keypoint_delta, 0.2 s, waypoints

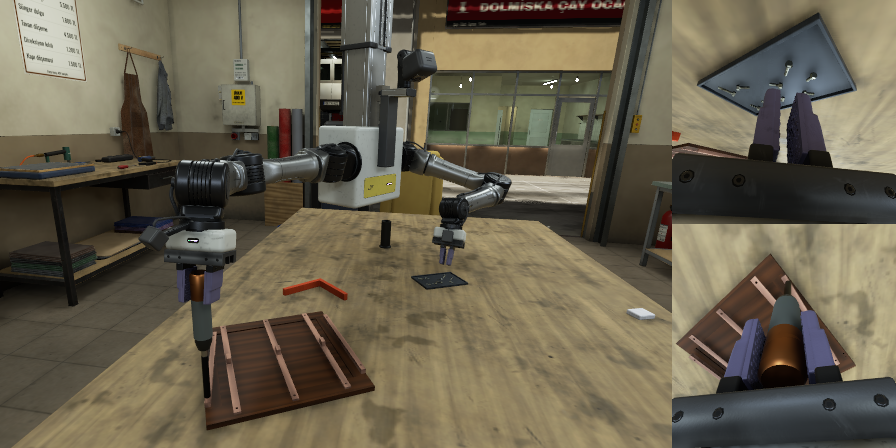R -210 264 564, -3 98 -21, -99 0 15, 30. L 362 417 1169, -17 93 -34, 89 -1 -45, 11. Base. Camera 1235, 1 25 97, 100 -2 0

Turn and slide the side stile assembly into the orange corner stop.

R500500500470500506529500497 L500500500500500501500500501
